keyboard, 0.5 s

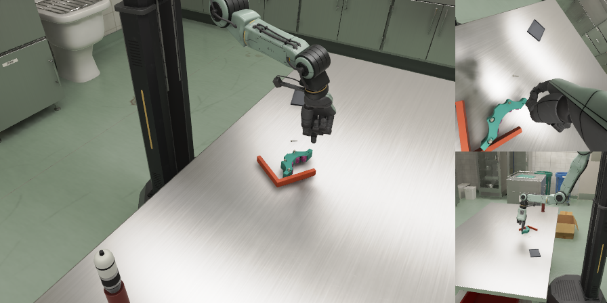R 240 696 902, -7 89 -46, 51 43 75, 0, tips 42 93 113, 37 132 145, 7 48 78, -13 45 71. Base. Camera 1542, -1 63 78, 100 1 0

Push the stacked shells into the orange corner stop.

> d2 f3
